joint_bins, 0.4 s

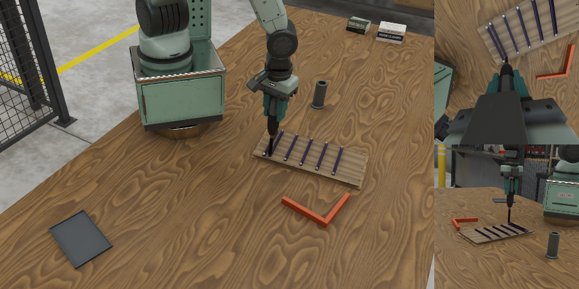R joints -16 32 32 131 -31 24 -54, 249 223 175, -4 5 -100, 79 61 -1, 30. Camera 1068 -148 809, -74 19 -65, 24 97 1

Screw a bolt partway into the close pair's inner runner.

115 125 121 128 123 130 140 0
